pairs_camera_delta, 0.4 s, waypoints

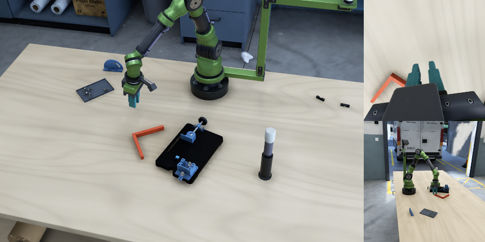R -195 -78 1809, -7 66 75, 34 -69 64, 20. Camera 1287, -5 -71 -70

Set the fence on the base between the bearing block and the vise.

position x=-75 y=-101 z=+104 rotation rx=-1.8 ry=-1.7 rz=-6.3
